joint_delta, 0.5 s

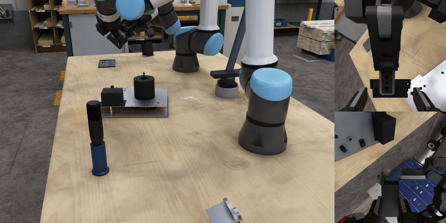R joints 31 -1 137 196 96 -125, 453 -57 270, 79 34 -51, 12 74 67, 25. L joints 16 6 108 122 42 -126, 474 -23 274, -12 -73 -67, -61 59 -54, 71. Camera 562 1199 510, -22 -88 -41, -97 24 0

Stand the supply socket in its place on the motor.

R500500500501500500475 L505504505518502514473
